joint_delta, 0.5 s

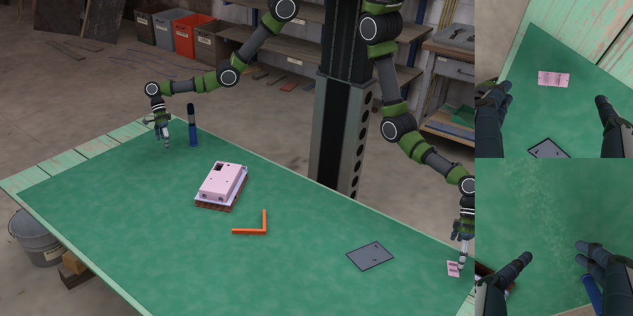R joints 42 33 52 37 -100 70, 533 -539 133, 0 0 -100, -34 -94 0, 65, tips 0 -42 145, 12 41 146, -12 41 147. L joints 74 20 65 33 -60 122, 289 736 88, 0 0 -100, 90 43 0, 126, tips 0 74 146, 12 -72 147, -12 -72 147. Torso joints 734. Base. Camera 1633 961 1231, -61 -57 -55, -68 73 -1

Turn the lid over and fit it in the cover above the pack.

R500500500500500500501t500500500i500501500m500501500 L506529381540568434458t500477500i500524500m500523500 B500500500
